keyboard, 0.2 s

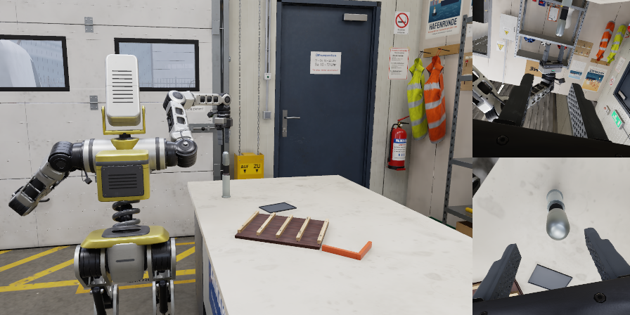R -62 253 1881, 1 100 -1, 38 0 93, 73. L -558 330 1746, 98 -1 20, -20 0 98, 40. Base. Camera 1301, 0 17 98, 100 0 0

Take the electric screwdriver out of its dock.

R> a11 f5 w10 q3
